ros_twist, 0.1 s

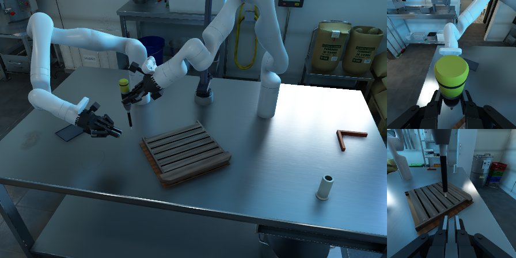R 519 -273 147, 0 93 -38, 100 0 0, 11. L 505 -196 308, 4 -81 -59, -100 -5 0, 31. Camera 1415 218 914, -78 -15 -61, -19 98 0

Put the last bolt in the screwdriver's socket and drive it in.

right_twist: {linear: {x: 0.009, y: -0.111, z: 0.170}, angular: {x: 0.00, y: 0.00, z: 0.00}}
right_gripper: {position: 0.011}
left_twist: {linear: {x: -0.156, y: 0.144, z: -0.034}, angular: {x: -0.06, y: -0.08, z: -0.38}}
left_gripper: {position: 0.000}
